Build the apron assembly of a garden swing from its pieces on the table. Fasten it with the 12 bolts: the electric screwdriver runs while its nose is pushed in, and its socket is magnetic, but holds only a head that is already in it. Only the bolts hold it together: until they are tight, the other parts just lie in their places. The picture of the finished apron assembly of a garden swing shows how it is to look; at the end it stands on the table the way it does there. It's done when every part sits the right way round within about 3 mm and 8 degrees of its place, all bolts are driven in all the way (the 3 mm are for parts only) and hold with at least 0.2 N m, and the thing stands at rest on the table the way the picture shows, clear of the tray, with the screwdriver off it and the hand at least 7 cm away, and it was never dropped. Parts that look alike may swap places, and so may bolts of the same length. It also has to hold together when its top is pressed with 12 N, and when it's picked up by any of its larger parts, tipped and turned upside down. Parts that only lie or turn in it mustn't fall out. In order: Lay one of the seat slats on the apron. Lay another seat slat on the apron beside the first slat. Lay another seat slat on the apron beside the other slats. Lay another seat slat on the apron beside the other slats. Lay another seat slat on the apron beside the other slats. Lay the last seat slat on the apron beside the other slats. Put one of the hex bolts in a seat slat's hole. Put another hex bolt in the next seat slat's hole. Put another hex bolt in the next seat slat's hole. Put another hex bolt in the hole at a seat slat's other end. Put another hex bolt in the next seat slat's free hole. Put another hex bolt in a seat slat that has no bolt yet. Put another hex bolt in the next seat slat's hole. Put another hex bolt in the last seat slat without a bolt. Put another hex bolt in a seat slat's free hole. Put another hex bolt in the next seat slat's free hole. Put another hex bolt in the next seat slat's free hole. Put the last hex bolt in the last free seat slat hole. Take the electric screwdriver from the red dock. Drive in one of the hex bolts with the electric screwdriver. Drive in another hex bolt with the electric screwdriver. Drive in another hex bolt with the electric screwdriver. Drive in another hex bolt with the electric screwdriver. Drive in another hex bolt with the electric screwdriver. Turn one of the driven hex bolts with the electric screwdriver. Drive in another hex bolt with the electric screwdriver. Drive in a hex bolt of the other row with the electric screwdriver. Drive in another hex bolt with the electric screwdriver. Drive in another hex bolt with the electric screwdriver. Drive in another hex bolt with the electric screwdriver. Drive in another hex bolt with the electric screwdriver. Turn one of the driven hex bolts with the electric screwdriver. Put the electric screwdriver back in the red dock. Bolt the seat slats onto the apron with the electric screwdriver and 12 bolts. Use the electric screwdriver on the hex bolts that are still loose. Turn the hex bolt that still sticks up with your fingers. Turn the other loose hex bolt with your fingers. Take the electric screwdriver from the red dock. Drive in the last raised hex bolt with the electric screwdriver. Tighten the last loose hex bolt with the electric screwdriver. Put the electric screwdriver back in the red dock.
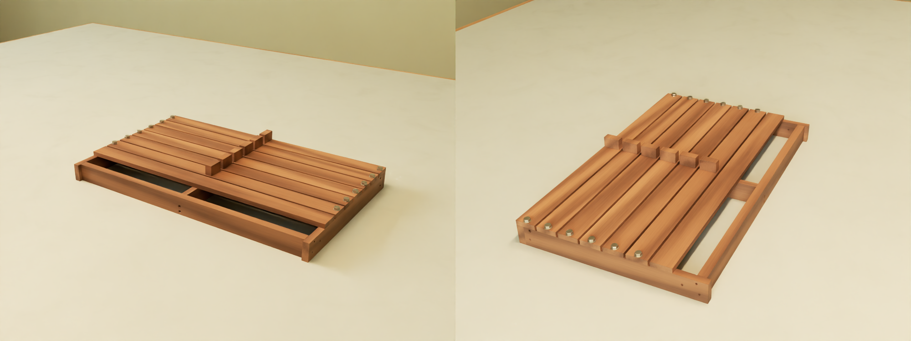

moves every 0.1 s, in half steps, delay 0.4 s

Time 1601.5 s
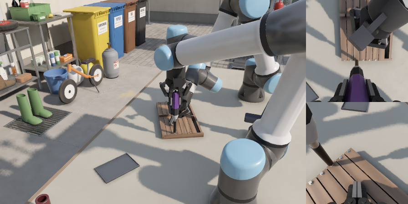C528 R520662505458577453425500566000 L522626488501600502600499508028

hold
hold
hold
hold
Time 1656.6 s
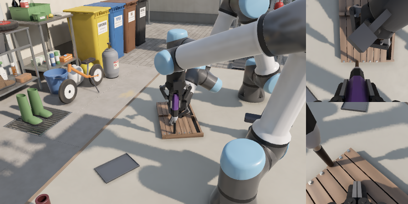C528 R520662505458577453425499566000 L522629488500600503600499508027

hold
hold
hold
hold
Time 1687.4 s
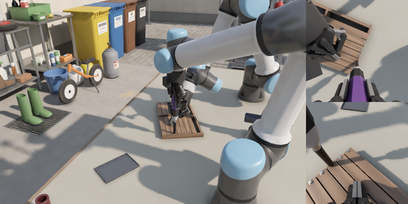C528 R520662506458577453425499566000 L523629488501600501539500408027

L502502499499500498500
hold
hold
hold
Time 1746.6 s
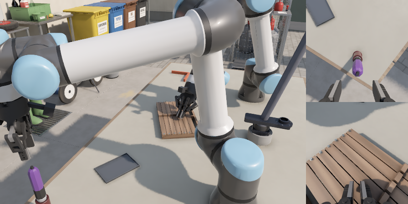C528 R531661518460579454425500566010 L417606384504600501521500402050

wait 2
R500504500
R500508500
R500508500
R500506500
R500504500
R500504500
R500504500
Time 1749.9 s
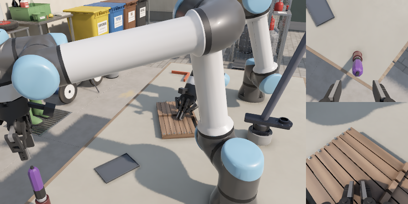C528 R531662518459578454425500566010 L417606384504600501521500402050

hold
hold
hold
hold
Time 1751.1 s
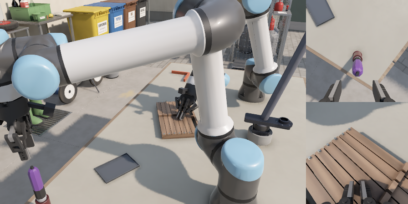C528 R531662518459578453425500566010 L417606384504600501521500402050

hold
hold
hold
hold
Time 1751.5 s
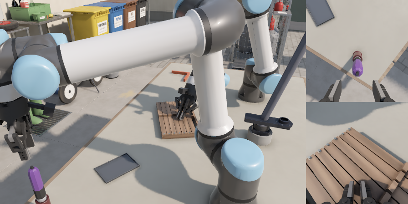C528 R531662518459578453425500566010 L417606384504600501521500402050

hold
hold
hold
hold
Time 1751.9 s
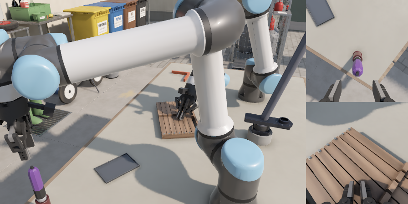C528 R531662518459578453425500566010 L417606384504600501521500402050

hold
hold
hold
hold
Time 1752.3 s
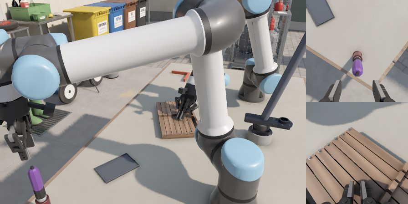C528 R531662518459578453425500566010 L417606384504600501521500402050

hold
hold
hold
hold
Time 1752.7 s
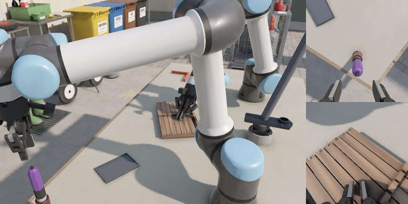C528 R531662518459578453425500566010 L417606384504600501521500402050

hold
hold
hold
hold
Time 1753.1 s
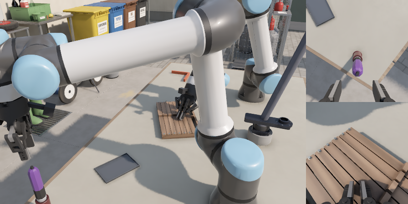C528 R531662518459578453425500566010 L417606384504600501521500402050

hold
hold
hold
hold
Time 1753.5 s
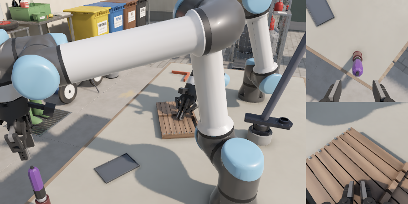C528 R531662518459578453425500566010 L417606384504600501521500402050

hold
hold
hold
hold
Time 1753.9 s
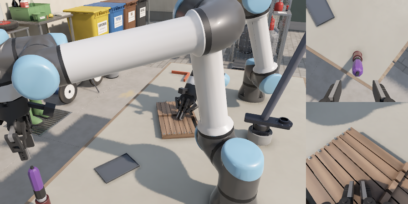C528 R531662518459578453425500566010 L417606384504600501521500402050

hold
hold
hold
L501496502
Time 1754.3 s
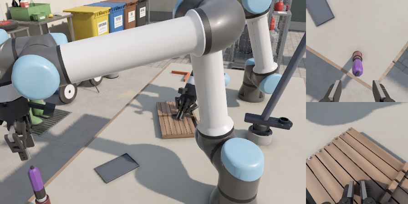C528 R531662518459578453425500566010 L417606384504600501521500402050

L507476508
L517460518
L542468539500502500500
L561490558500506500500
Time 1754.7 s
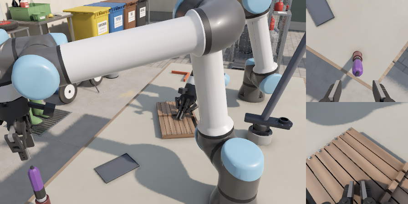C528 R531662518459578453425500566010 L417606384504600501521500402050

L570506569500508500500
L570518573500510500500
L570524573500512500500
L572526572500512500500
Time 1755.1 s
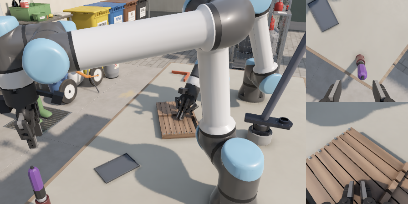C528 R531662518459578453425500566010 L426600392503600501519500402050

L572528572500512500500
L569530572500514500466
L567532568502512499500
L569530567503512501500
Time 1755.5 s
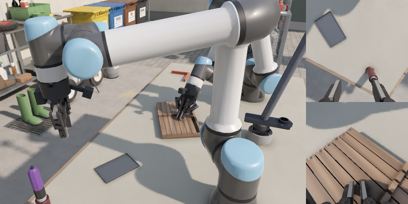C528 R531662518459578453425500566010 L441605408503600500511500401050

L571532568501512502500
L571532566500512500500
L571534571500512500500
L568534574500512500500
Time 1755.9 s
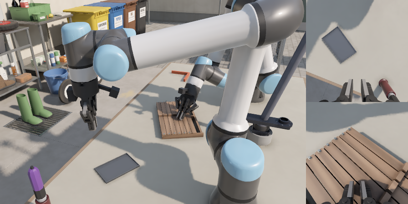C528 R531662518459578453425500566010 L456611423503600500502500400016

L569534572502512499500
L570536569503514501500
L569538572503514501500
L572540572502512499500
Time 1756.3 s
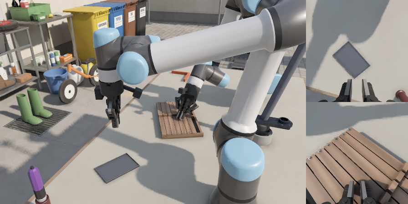C528 R531662518459578453425500566010 L471619438502600499493499400016

L571538568502512499500
L570538565503512501500
L571538566503512501500
L571538568502512499500
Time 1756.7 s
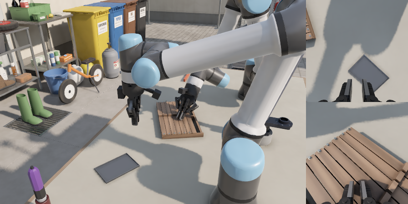C528 R531662518459578453425500566010 L487627454502600499483499402016

L569540567500512500500
L566544566503512501500
L566546566503512501500
L560550563502512499500
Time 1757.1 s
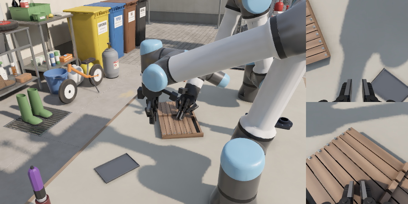C528 R531662518459578453425500566010 L503635468501600499474500404016

L551560552502508499500
L540568540
L521560522504502500500
L507548508
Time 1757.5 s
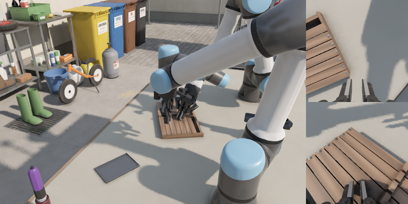C528 R531662518459578453425500566010 L517645482500600499465499406016

L498526501502500499500
hold
hold
hold
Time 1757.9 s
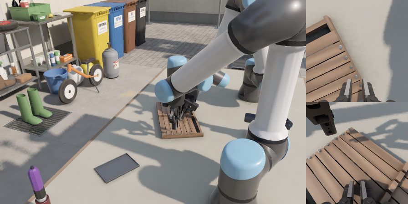C528 R531662518459578453425500566010 L523658488500600500463500407016

hold
hold
hold
hold
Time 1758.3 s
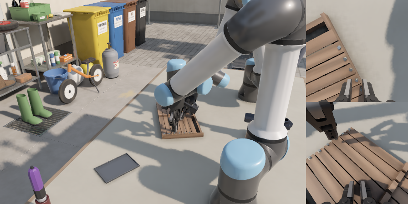C528 R531662518459578453425500566010 L522659488500600500463500407016

hold
hold
hold
hold
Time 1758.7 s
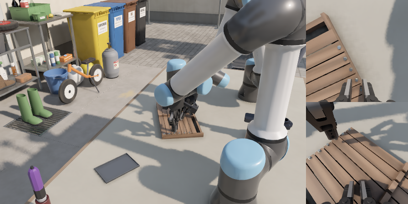C528 R531662518459578453425500566010 L522659488500600500463500407016

hold
hold
hold
hold
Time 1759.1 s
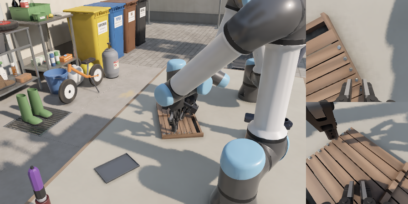C528 R531662518459578453425500566010 L522659488500600500463500407016

hold
hold
hold
hold
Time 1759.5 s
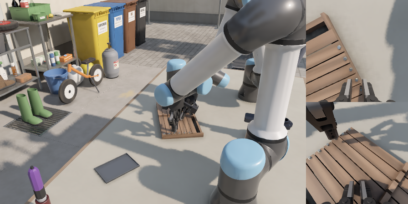C528 R531662518459578453425500566010 L522659488500600500463500407016

hold
hold
hold
hold
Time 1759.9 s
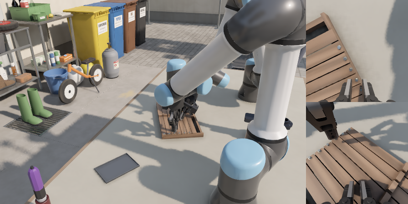C528 R531662518459578453425500566010 L522659488500600500463500407016

hold
hold
hold
hold
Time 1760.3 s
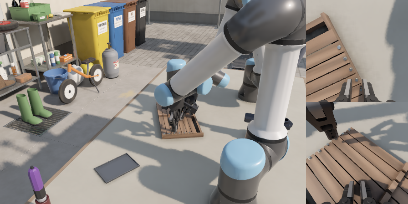C528 R531662518459578453425500566010 L522659488500600500463500407016

hold
hold
hold
hold
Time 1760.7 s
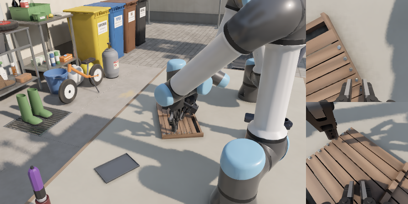C528 R531662518459578453425500566010 L522659488500600500463500407016

hold
hold
hold
hold
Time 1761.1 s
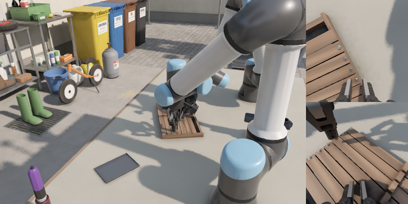C528 R531662518459578453425500566010 L522659488500600500463500407016

hold
hold
hold
hold
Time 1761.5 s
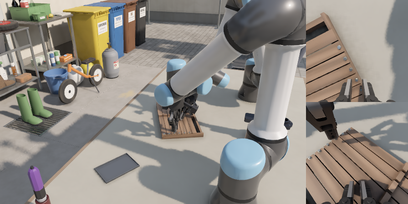C528 R531662518459578453425500566010 L522659488500600500463500407016

hold
hold
hold
hold
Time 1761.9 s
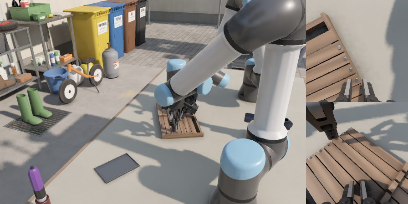C528 R531662518459578453425500566010 L522659488500600500463500407016

hold
hold
hold
hold
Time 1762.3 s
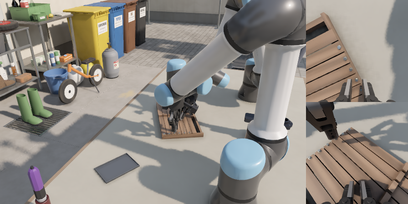C528 R531662518459578453425500566010 L522659488500600500463500407016

hold
hold
hold
hold
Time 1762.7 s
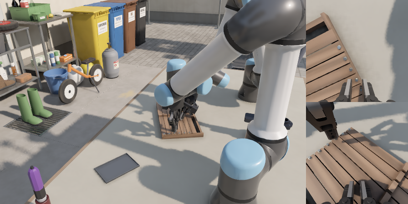C528 R531662518459578453425500566010 L522659488500600500463500407016

hold
hold
hold
hold
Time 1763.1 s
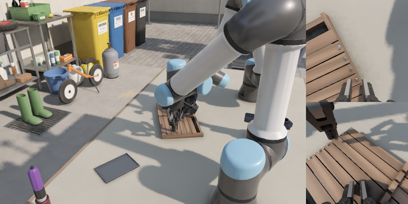C528 R531662518459578453425500566010 L522659488500600500463500407016

hold
hold
hold
hold
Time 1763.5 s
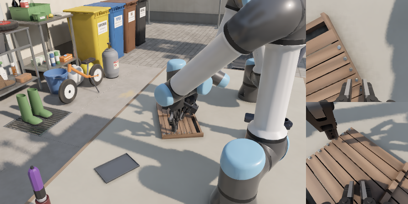C528 R531662518459578453425500566010 L522659488500600500463500407016

hold
hold
hold
hold
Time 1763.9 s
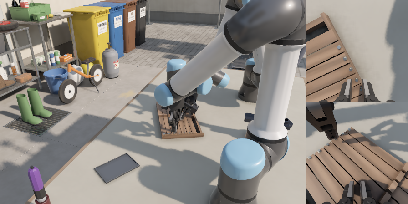C528 R531662518459578453425500566010 L522659488500600500463500407016

hold
hold
hold
hold
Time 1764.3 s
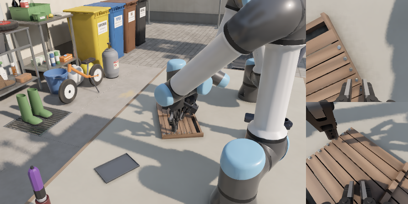C528 R531662518459578453425500566010 L522659488500600500463500407016

hold
hold
hold
hold
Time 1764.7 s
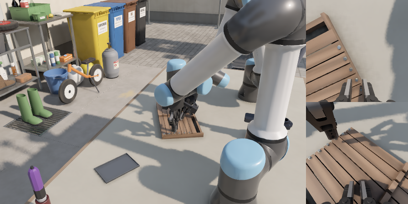C528 R531662518459578453425500566010 L522659488500600500463500407016

hold
hold
hold
hold
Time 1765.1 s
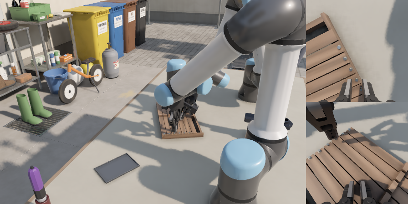C528 R531662518459578453425500566010 L522659488500600500463500407016

hold
hold
hold
hold
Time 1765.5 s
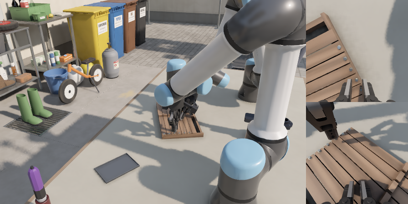C528 R531662518459578453425500566010 L522659488500600500463500407016

hold
hold
hold
hold
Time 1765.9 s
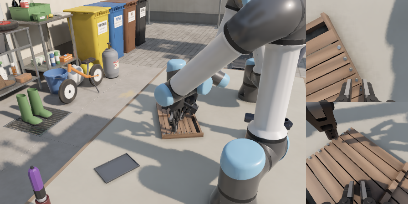C528 R531662518459578453425500566010 L522659488500600500463500407016

hold
hold
hold
hold
